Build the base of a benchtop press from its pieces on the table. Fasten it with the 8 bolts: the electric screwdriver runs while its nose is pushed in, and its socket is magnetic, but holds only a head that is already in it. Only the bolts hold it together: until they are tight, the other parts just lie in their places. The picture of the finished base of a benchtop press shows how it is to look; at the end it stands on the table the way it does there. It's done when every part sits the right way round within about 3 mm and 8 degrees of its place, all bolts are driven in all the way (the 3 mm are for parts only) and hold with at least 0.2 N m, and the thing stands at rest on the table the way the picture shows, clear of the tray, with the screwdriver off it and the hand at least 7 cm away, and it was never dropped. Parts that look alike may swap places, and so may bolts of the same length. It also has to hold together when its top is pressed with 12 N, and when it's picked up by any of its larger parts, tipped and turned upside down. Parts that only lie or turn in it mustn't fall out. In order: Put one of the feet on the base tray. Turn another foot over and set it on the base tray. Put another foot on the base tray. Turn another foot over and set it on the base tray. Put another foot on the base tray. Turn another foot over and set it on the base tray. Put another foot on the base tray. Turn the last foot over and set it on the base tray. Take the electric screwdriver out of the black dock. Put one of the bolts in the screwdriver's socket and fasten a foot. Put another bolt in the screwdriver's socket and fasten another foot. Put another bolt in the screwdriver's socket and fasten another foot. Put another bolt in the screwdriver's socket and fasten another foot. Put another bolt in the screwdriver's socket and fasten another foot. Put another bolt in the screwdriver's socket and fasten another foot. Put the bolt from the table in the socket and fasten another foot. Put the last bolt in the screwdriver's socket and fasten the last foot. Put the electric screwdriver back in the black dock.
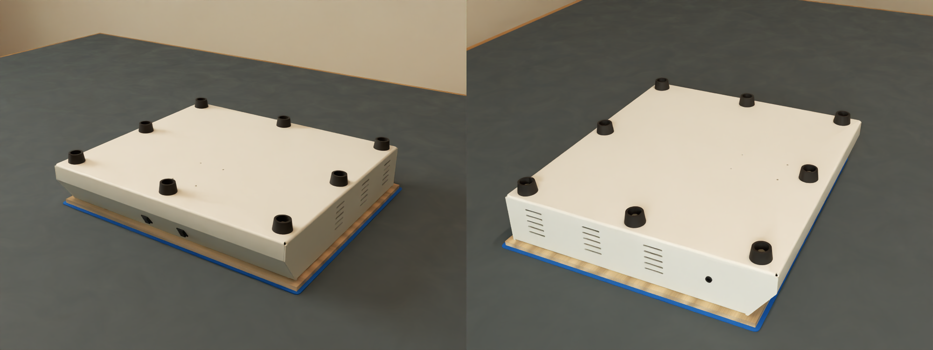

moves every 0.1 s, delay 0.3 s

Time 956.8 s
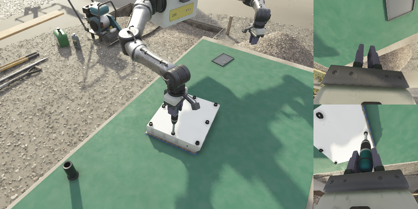C544 R520667405501600500440500420031e472621472 L656678569500600499481501598014e667634651

R500504501
hold
hold
R500504501
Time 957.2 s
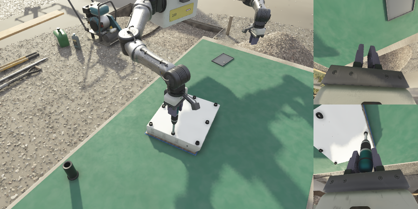C544 R520667405501600499440500420031e471621472 L656678569500600499481501598014e667634651

hold
R500504501
hold
R500504501
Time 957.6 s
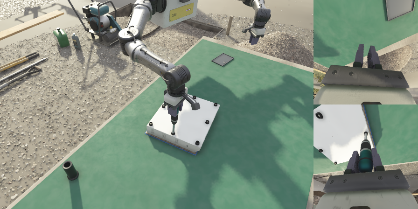C544 R520667406501600499440500420031e471621472 L656678569500600499481501598014e667634651

hold
R500505501
hold
hold
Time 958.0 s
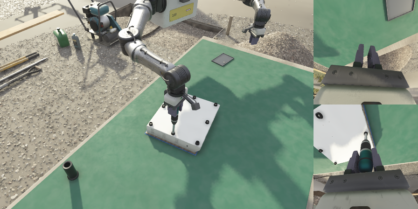C544 R520667406501600499440500420031e471621472 L656678569500600499481501598014e667634651

hold
hold
hold
R500505501
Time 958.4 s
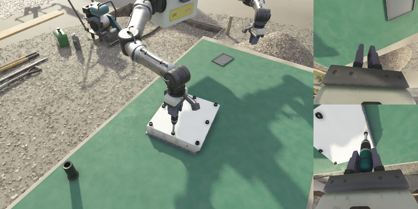C544 R520667406501600499440500420031e471621472 L656678569500600499481501598014e667634651

hold
hold
hold
hold
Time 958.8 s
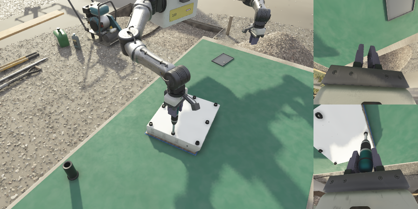C544 R520668406501600499440500420031e471621472 L656678569500600499481501598014e667634651

hold
hold
R499504500
hold
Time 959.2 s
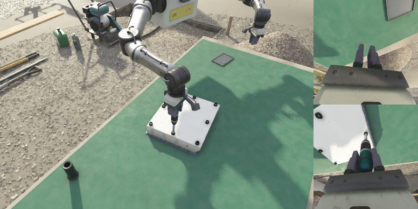C544 R520668406501600499440500420031e471621472 L656678569500600499481501598014e667634651

R500504501
hold
hold
hold
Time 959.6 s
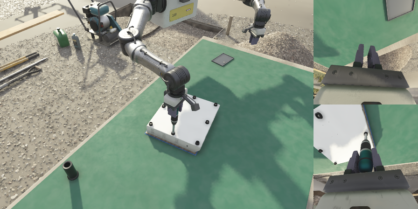C544 R520668405501600500440500420031e471622472 L656678569500600499481501598014e667634651

hold
hold
hold
hold
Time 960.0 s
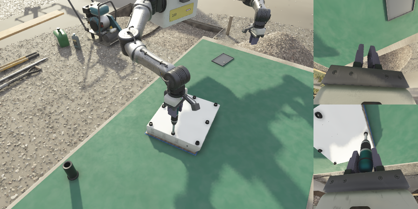C544 R520668406501600499440500420031e471622472 L656678569500600499481501598014e667634651

hold
hold
hold
hold
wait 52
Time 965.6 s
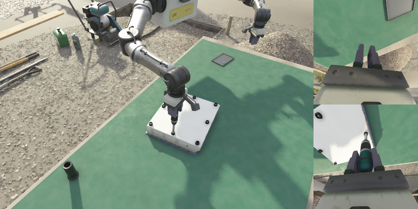C544 R520668406501600499440500420031e471622472 L656678569500600499481501598014e667634651

hold
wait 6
R500498501
R500491501
R499485500
